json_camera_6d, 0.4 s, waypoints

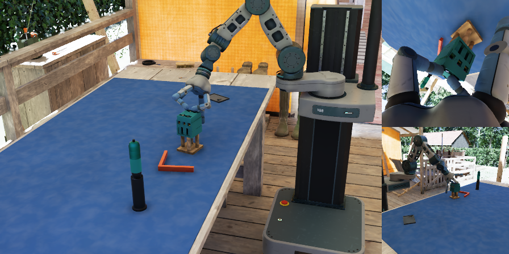R -11 -54 1821, -35 92 -20, 83 20 -52, 16, tips 0 -17 127, 124 0 138, 0 17 128, -124 0 138. Base. Camera 823, -3 -92 -40
{"arm": {"position": [-0.011, -0.054, 1.821], "rotation": [0.436, 0.350, 0.829, 0.831, 0.198, -0.521], "gripper": 0.016, "thumb": [0.000, -0.017, 0.127], "index": [0.124, 0.000, 0.138], "middle": [0.000, 0.017, 0.128], "ring": [-0.124, 0.000, 0.138]}, "base": [0.000, 0.000, 0.000]}

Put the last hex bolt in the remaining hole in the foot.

{"arm": {"position": [-0.009, -0.064, 1.818], "rotation": [0.475, 0.210, 0.855, 0.836, 0.197, -0.513], "gripper": 0.016, "thumb": [0.000, -0.017, 0.127], "index": [0.124, 0.000, 0.138], "middle": [0.000, 0.018, 0.127], "ring": [-0.125, 0.000, 0.138]}, "base": [0.000, 0.000, 0.000]}
